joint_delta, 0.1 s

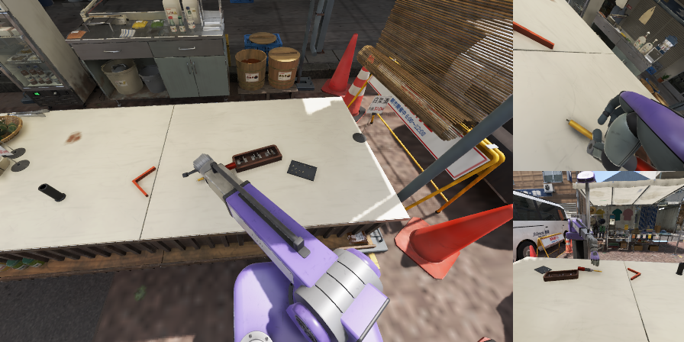R joints -34 75 132 -16 -40 26, 640 380 819, -1 0 -100, 96 30 -1, 0, tips 18 35 104, 18 60 105, 6 36 87, -8 31 78, -18 32 70. Torso joints 683. Base. Head -5 54. Camera 29 166 1653, 59 -5 -81, -9 -100 0

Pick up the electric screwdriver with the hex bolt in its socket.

R500500500499500501502t500494505i499507506m500503505r499501503l500500501 B500500500
